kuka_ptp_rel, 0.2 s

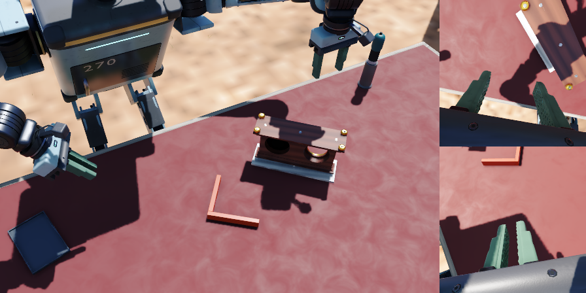R joints 106 64 -64 123 -80 65 -14, 475 -179 946, 21 61 -77, 94 -33 0, 13. L joints 134 69 -76 95 96 -113 28, 483 451 1023, 2 1 -100, 1 -100 0, 60. Torso joints 334. Base. Camera 1166 -195 1727, -60 30 -74, 44 90 0

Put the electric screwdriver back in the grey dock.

R: PTP_REL {A1 -0.27, A2 -0.03, A3 -0.18, A4 -0.06, A5 -0.18, A6 -0.20, A7 -0.11}
L: PTP_REL {A1 -0.80, A2 -1.63, A3 0.63, A4 4.27, A5 1.75, A6 0.64, A7 6.23}
SET_torso({t1 1.9})
